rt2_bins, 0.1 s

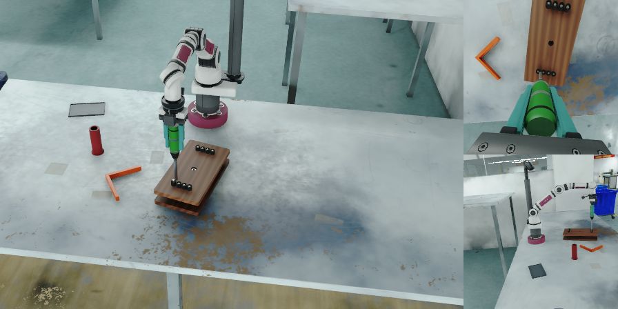R 522 -32 238, 0 0 -100, 17 99 0, 33. Camera 1758 244 1191, -79 -6 -62, -11 99 4

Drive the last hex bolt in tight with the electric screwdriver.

0 127 126 126 128 128 128 255
